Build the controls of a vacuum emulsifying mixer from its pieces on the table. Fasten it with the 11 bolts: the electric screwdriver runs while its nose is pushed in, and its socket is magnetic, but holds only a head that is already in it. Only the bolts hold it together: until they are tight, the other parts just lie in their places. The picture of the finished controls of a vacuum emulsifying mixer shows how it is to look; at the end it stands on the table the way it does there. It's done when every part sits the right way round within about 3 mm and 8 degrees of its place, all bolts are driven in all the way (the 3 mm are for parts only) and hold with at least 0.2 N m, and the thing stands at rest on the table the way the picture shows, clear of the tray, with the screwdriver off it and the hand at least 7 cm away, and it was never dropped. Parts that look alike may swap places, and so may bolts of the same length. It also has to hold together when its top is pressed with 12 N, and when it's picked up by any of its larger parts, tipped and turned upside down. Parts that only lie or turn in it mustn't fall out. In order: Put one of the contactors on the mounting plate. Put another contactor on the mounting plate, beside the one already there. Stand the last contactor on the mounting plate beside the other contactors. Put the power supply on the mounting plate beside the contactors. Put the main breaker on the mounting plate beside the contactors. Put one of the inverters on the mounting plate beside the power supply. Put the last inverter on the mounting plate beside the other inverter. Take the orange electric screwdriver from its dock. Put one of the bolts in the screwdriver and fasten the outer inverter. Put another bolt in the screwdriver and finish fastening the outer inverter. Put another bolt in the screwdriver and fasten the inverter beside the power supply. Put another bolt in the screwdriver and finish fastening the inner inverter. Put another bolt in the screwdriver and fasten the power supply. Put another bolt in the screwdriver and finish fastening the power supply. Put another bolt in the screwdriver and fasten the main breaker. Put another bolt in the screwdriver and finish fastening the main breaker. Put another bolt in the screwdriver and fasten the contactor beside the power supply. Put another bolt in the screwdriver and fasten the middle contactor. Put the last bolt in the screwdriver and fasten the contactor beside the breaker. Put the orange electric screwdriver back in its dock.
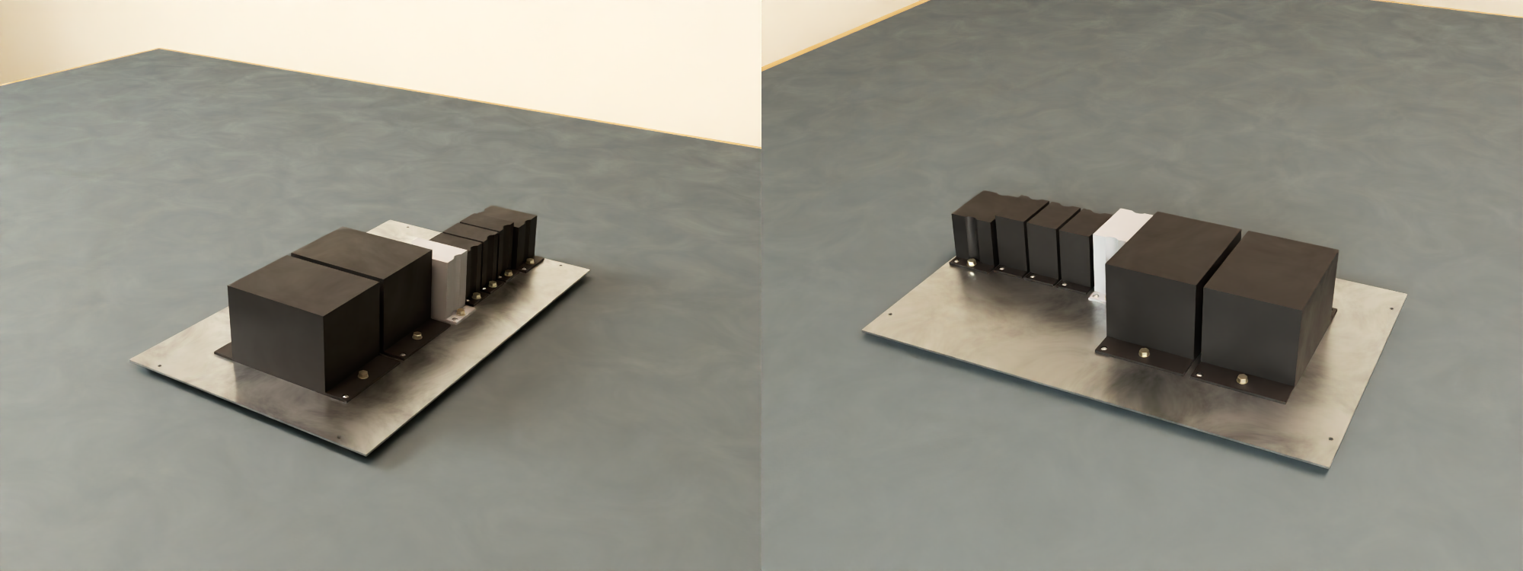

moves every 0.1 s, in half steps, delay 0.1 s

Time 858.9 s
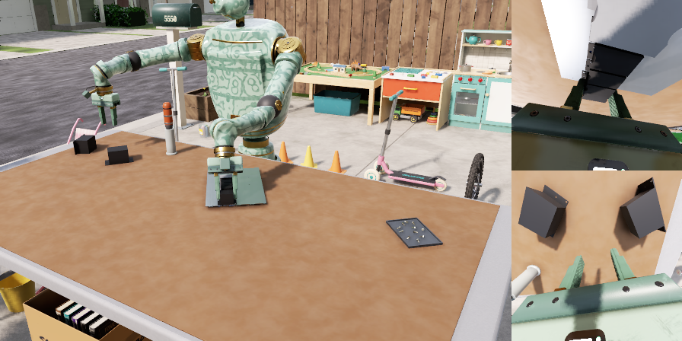C522 R341633730500600500409500542050e354578801 L472657592504587450600500508041e509606680

hold
hold
hold
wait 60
R500500500499502502513 L501496503
R497500501500506504500 L501490507
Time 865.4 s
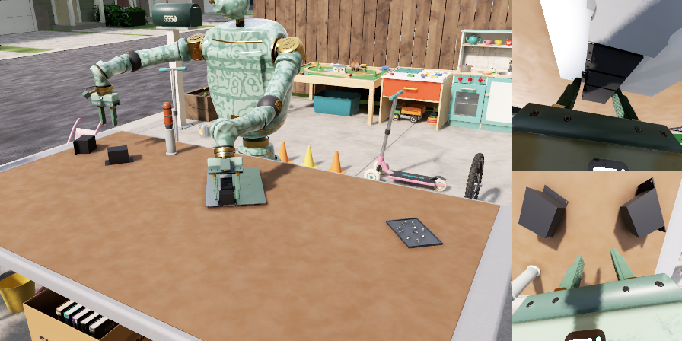C522 R341633730500600500409500542052e354578801 L472658592504587451600500508056e509606680

R492504503500514509513 L500480513
R488508503501526516500 L499464521
R480512504500538524513 L503454530503500499500
R474514503496548531500 L513456537507500499500
R471518504494554537513 L526462543513500500500
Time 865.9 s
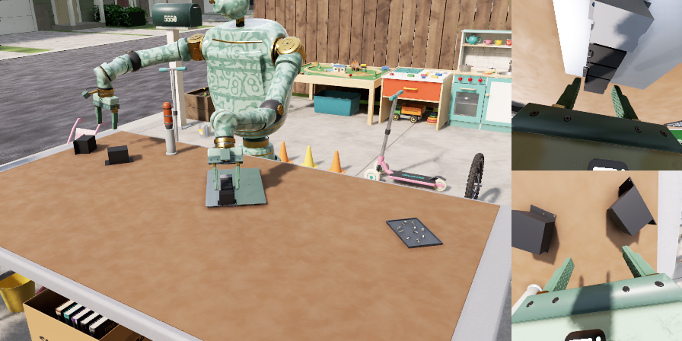C522 R338635730486599501422488561089e354579802 L473650597504588452600500507056e510611683

R471520506490558540500 L540466552521498501500
R471520506485558541500 L553466561528498502500
R471518506480556542500 L565466568534500503500
R471518506476554542500 L572464572537500502500
R469516505473552543500 L573464574538500500500
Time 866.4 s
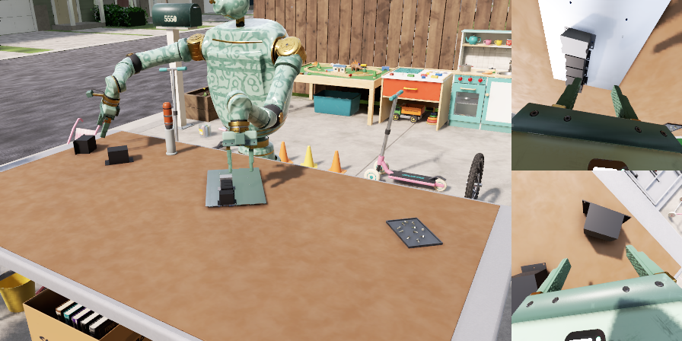C522 R330641732454589505469479593102e355581801 L485641612501596472600501508056e510617689

R470516503473546538500 L567466569535500501500
R476512504475538535500 L556470560531500499500e413456516
R482508505478530527500 L541476548525500499500
R490506502485518517500 L526486534519500498500
R495502502492510512500 L515492520512500499500
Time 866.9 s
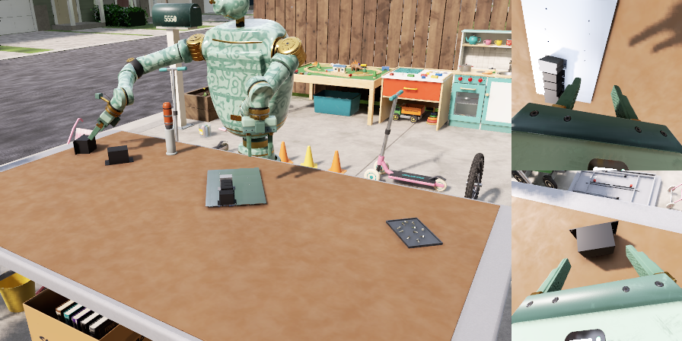C522 R323644732432573507508497600102e356586799 L500633627499600496600501508056e492611693

R499500502497504505500
hold
hold
hold
hold
hold
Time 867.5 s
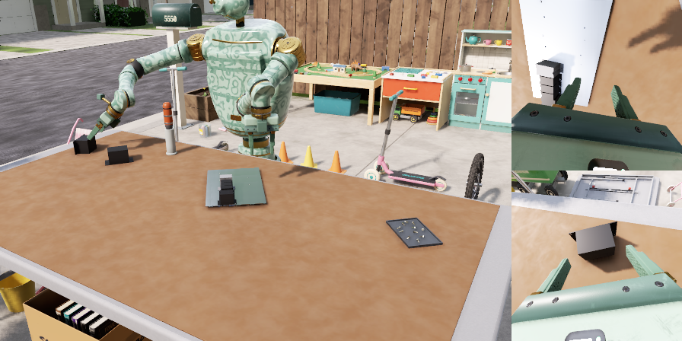C522 R323644733430571508511499599102e356587798 L501633628500600500600500508056e489607693

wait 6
R497502501
R491508500
R482518500
R472528502499500502500
R465534503
R464534505
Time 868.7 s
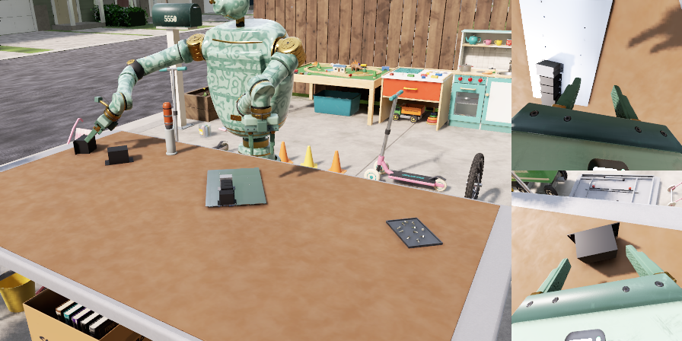C522 R319648733429570508511500599102e357588798 L501633628500600500600500508056e489607693

R467534504502498501500
R467534504
R469528505
R476522504
R488514503
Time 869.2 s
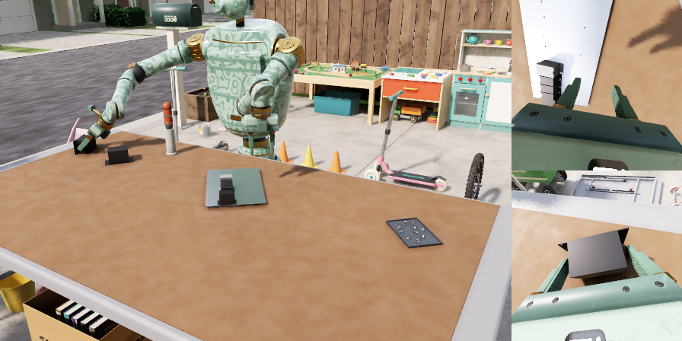C522 R310657734429570508511499599102e358591796 L501633628500600500600500508056e489607693

hold
hold
hold
R500498500498500499460
R500498500498500499460
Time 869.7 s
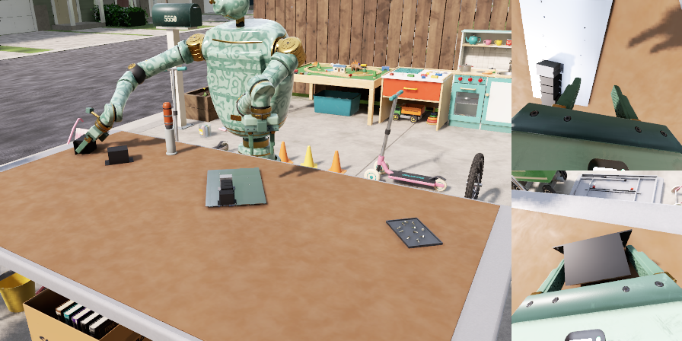C522 R308659734429570508510499599101e358592795 L501633628500600500600500508056e489607693

R500498500500500500460
R500498500500500500490
R500498500500500500490
R500498500500500500490
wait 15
R501488503
R501476503
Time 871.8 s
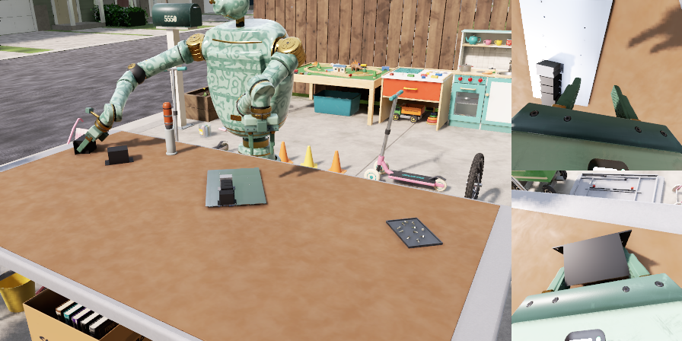C522 R308659734429570508510499599077e358592795 L501633628500600500600500508056e489607693

R502456501
R503440499e489472510
R503434499
R501440498
R500452500
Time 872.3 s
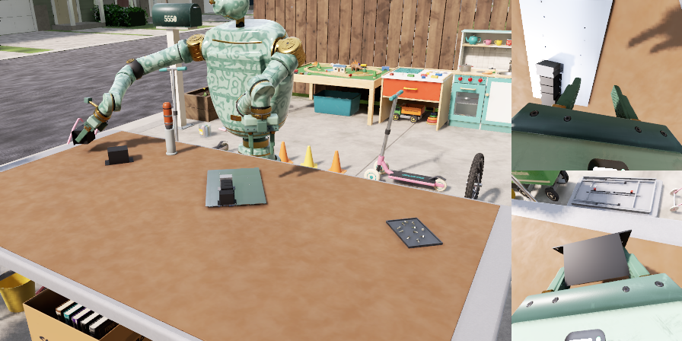C522 R308646734429570508510499599077e356587798 L501633628500600500600500508056e489607693

R499466502
R501482503
hold
hold
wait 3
B501500506
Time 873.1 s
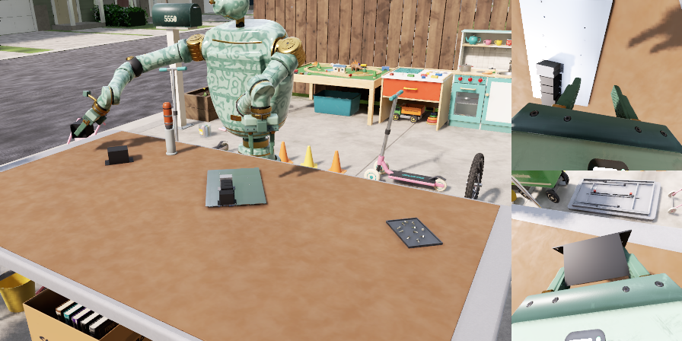C522 R308641734429570508510499599077e355584799 L501633628500600500600500508056e489607693

B504499518
R503496499 B508498532
B512498546
B515497558
B517497567
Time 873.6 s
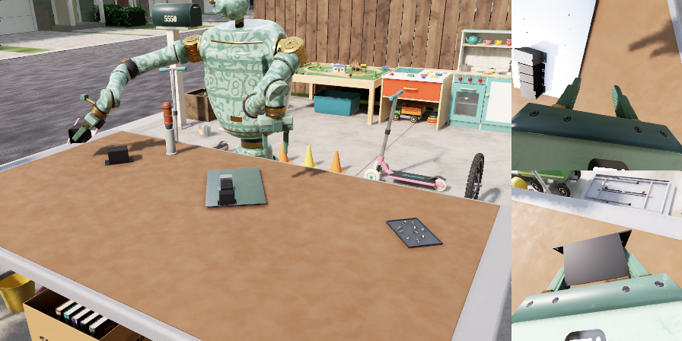C522 R313641712429570500500499600077e353584786 L515633627500600500598500518056e495607691

B518497573
B518497576
R502496501499500502500 B518497576
B518497572
B516497564
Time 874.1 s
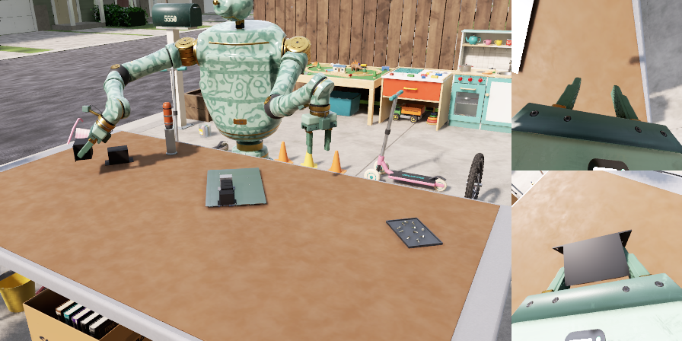C522 R335641660431570481473499596077e354585742 L553633631500600500590500543056e515607688

B513497554
B510498542
B507499527
B503499512
hold
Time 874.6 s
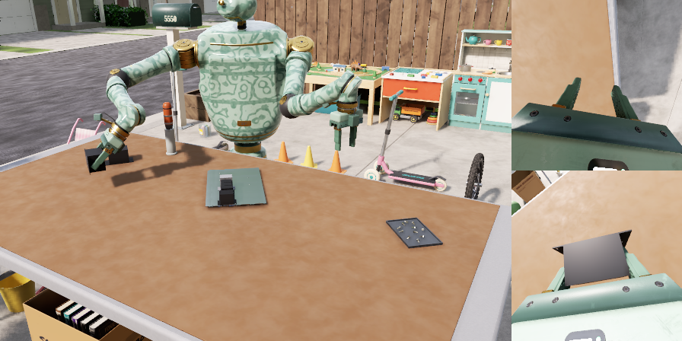C522 R354641632434570471459499591077e361585714 L573633638500600500582500557056e529607688

hold
hold
hold
hold
hold
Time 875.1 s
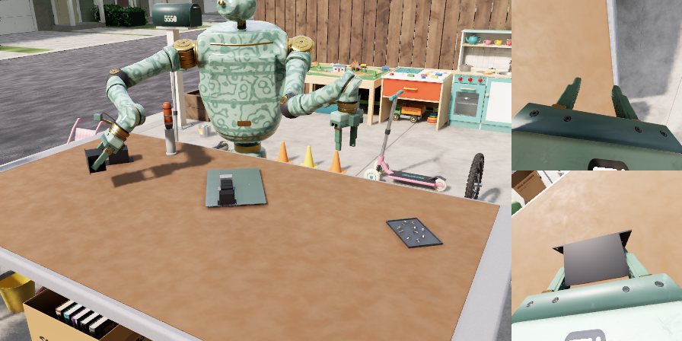C522 R353641632435570471459499591077e361585713 L573633638500600500582500557056e530607688

hold
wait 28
R509494504498502499500
R519492507495504496500
R539486512491508491500
R559482517488514488500
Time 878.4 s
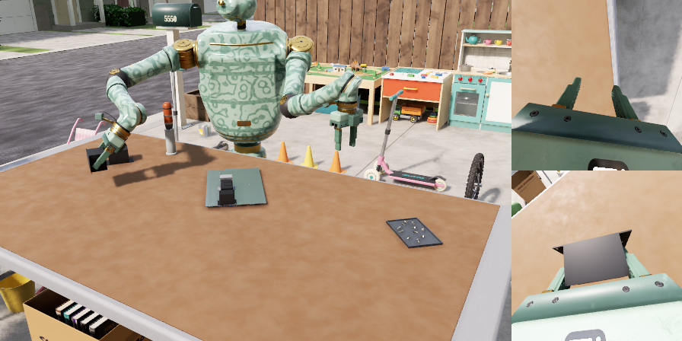C522 R355640633435570471460501592077e361584713 L573633638500600500582500557056e530607688

R580474522483520485500
R596470526480524482500
R604468529479526479500
R608468529480526477500
R608470529482528478500e524488467
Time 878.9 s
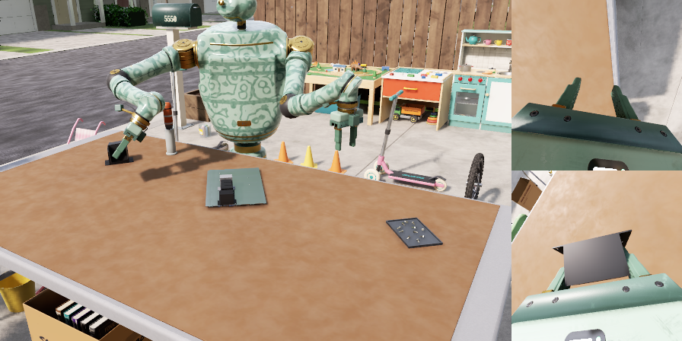C522 R376634639441575470478521595077e363585711 L573633638500600500582500557056e530607688

R607470526482528478500
R607470526482528478500
R608470529482528478500
R607468531482530478500
R604468532483530479500
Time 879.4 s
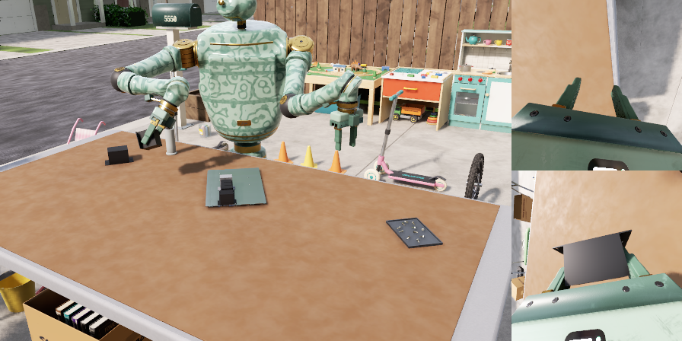C522 R403627646449581470507539592077e370580702 L573633638500600500582500557056e530607689

R604468532484530477500
R605468530484530477500
R606472524482530476500
R605478517482530474500
R601490501475532468500e557494469
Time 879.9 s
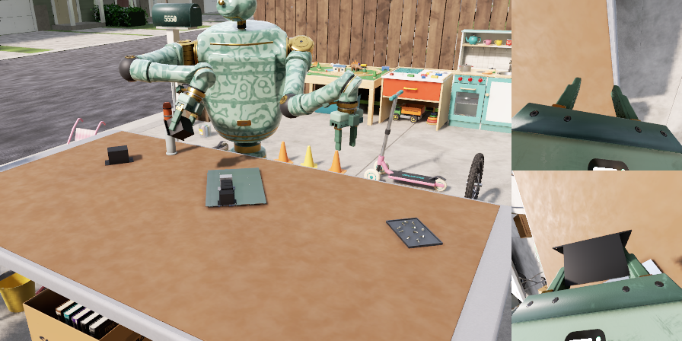C522 R430620653457585470539548579077e384568690 L573633638500600500582500557056e530607689

R596504484469534463500
R592524464464536454500
R591536448457538446500
R588546440455538441500
R585548436456536439500
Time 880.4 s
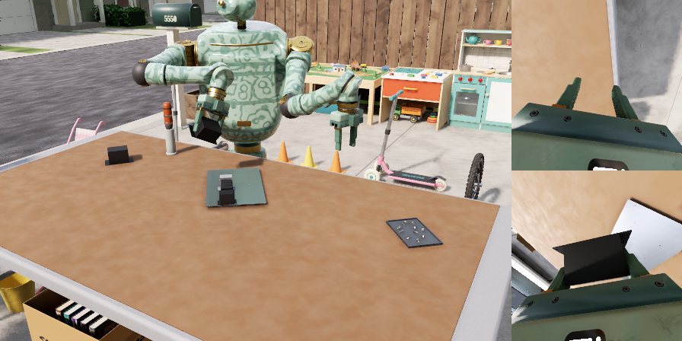C522 R454623647476587456577544546077e396574685 L573633638500600500582500557056e529607688

R580544438462532440500
R573540444467528443500
R557540459474520452500
R540542472480514466500
R523552484490508480500
